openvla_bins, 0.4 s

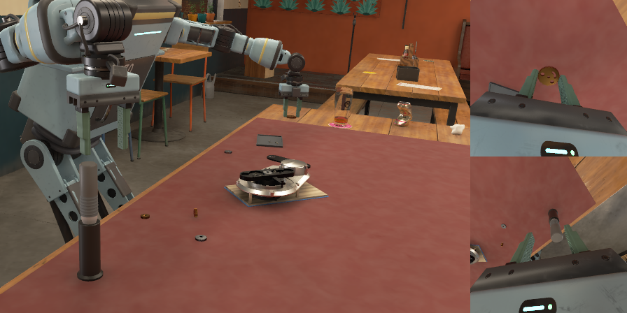R -225 -21 948, -6 95 29, -75 15 -64, 60. L 227 -171 2220, -6 96 28, 98 1 17, 41. Base. Camera 532, 6 -96 -29

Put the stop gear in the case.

128 128 128 128 128 128 140 128 128 128 128 128 128 73 128 88 128
